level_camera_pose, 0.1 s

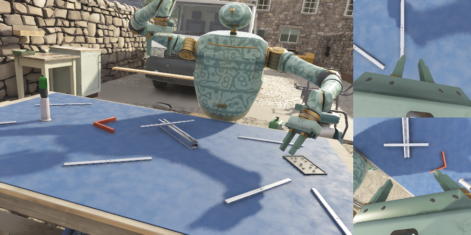R -73 96 1239, 0 100 0, -72 0 -69, 110. L 426 355 837, -50 82 -30, -34 13 93, 34. Base. Camera 457, 3 31 95, 100 -9 0
R482524560500600500428500431110 L606589459450582470466513593034 B500500500

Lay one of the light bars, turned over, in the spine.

L609597452446578468452503587034
